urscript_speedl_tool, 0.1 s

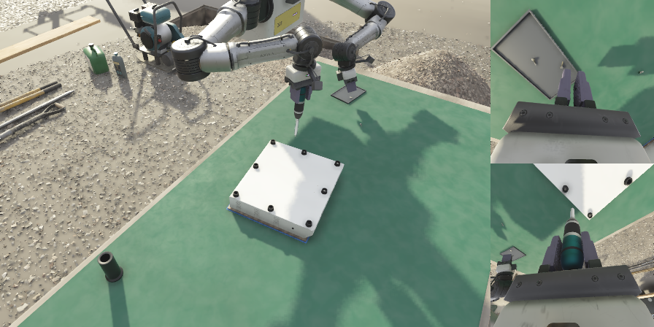R 171 599 910, 1 100 -1, -90 1 -43, 31. L 463 810 1292, 36 93 -8, -6 -6 -100, 10. Base. Camera 878, 0 70 71, 100 1 0

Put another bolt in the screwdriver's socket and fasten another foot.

speedl(in_tool([0.047, 0.184, 0.027, -0.02, -0.03, 0.54]), a=5) # right
rq_move(255) # right
speedl(in_tool([-0.004, -0.066, 0.021, 0.17, -0.44, -0.48]), a=5) # left
rq_move(228) # left
set_base([0.000, 0.000, 0.00])
